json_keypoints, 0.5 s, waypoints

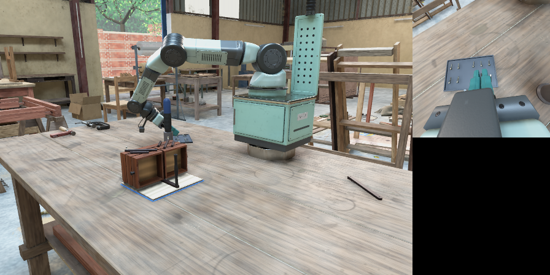R 163 -423 47, -64 40 -65, 51 86 2, 6. Camera 1030 668 389, -68 -69 -26, -71 70 -1
{"arm": {"points": [240.2, -470.1, 125.1, 156.3, -433.9, 46.3, 169.6, -411.4, 46.8]}}

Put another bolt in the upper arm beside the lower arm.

{"arm": {"points": [311.2, -473.9, 209.5, 242.6, -447.3, 113.9, 248.8, -424.4, 118.9]}}
